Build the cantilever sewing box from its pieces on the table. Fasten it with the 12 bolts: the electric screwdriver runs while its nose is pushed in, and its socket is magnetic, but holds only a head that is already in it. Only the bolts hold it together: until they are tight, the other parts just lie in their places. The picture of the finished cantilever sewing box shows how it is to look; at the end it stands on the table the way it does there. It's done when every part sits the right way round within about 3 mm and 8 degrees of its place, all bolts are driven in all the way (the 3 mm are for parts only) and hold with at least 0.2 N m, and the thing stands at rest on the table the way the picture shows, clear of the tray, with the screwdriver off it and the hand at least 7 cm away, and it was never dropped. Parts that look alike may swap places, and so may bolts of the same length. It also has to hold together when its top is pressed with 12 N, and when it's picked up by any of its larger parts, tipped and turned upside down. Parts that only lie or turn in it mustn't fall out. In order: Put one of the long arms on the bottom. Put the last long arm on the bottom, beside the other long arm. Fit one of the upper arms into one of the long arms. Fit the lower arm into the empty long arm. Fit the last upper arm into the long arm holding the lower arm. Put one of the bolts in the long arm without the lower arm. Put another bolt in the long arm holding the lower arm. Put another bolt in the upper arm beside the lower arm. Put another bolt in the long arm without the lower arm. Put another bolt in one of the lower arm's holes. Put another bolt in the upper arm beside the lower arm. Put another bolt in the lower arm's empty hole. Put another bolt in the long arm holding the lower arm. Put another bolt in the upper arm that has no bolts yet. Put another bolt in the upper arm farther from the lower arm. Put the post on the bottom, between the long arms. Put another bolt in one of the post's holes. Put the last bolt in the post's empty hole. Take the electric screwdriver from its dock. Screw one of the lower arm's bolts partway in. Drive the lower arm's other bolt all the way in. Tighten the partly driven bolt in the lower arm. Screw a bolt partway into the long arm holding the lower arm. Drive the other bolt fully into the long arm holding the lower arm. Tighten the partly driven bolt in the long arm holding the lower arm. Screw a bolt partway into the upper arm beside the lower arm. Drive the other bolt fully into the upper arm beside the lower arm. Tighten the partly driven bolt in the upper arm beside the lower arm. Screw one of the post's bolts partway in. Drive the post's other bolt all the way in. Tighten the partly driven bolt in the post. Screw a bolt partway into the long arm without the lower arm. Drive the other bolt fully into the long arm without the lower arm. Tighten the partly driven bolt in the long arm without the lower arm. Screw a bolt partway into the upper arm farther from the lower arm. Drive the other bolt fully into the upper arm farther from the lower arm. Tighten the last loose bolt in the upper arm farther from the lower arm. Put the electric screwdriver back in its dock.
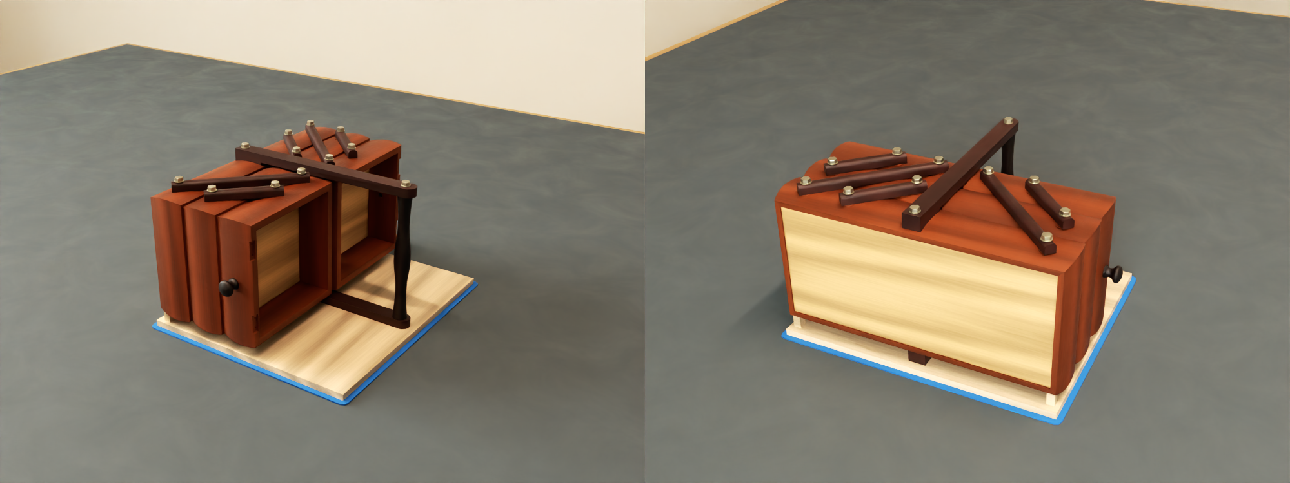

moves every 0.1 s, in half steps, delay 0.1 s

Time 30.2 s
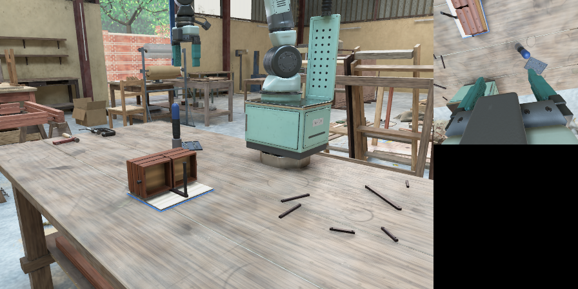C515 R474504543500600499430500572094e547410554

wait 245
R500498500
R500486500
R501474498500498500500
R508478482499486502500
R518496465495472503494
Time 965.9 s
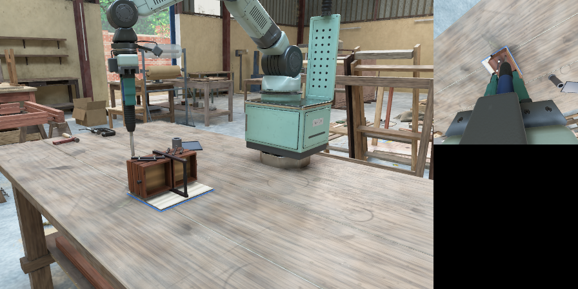C515 R439528474500600500457500590031e508443509

hold
hold
hold
R500500500
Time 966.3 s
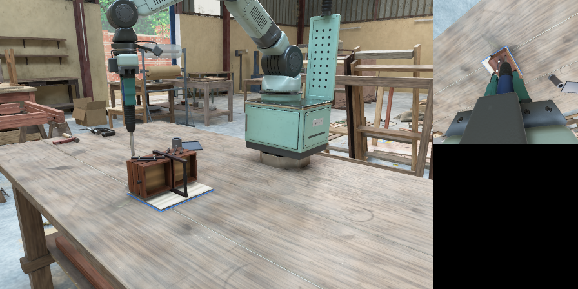C515 R439528474500600500457500590031e508443509

R500504500
R500508500
R500510500
R500510500
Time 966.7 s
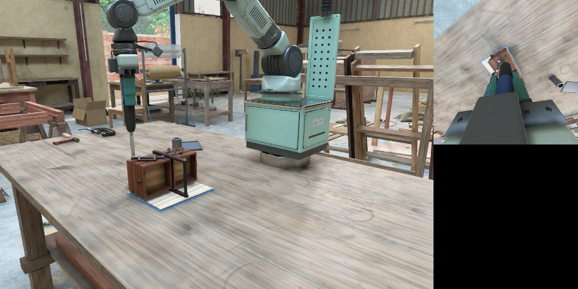C515 R439528474500600500457500590031e507443509

hold
hold
hold
hold
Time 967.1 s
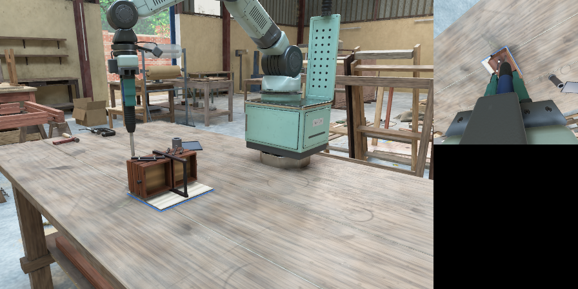C515 R439528474500600500457500590031e507443509

hold
hold
hold
hold
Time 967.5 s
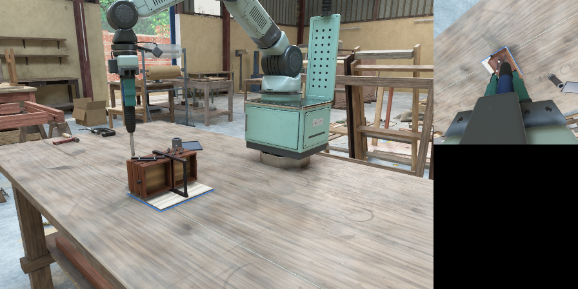C515 R439528474500600500457500590031e507443509

hold
R500508500
hold
hold
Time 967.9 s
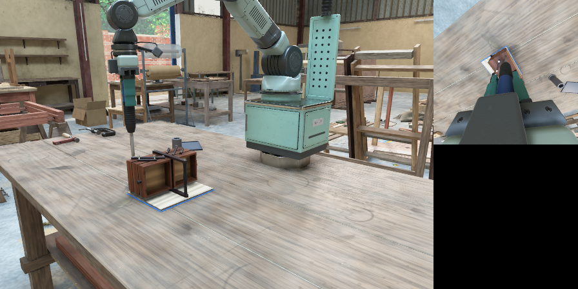C515 R439528474500600500457500590031e507443509

hold
hold
R500508500
hold
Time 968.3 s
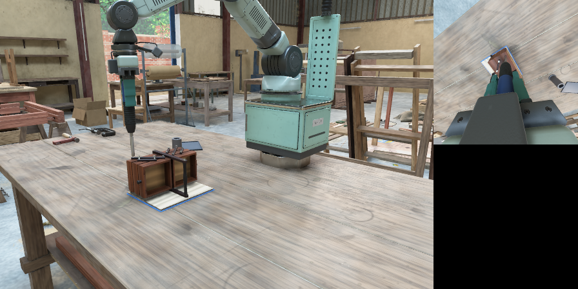C515 R439529474500600500457501590031e507443509

hold
hold
R500508500
hold
